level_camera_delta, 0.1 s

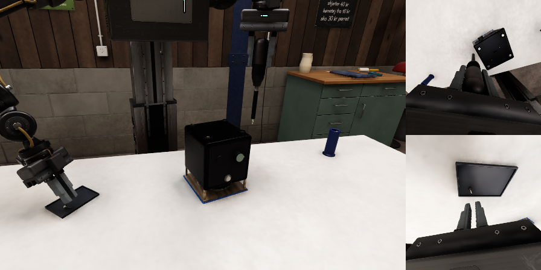R -343 398 497, 43 90 -8, 19 0 98, 11. L 149 63 633, -1 100 -2, -95 0 30, 35. Base. Camera 447, 1 40 92, 100 -2 0

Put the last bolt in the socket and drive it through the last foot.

R493512502500495500501 L483501490500500500465 B500500500
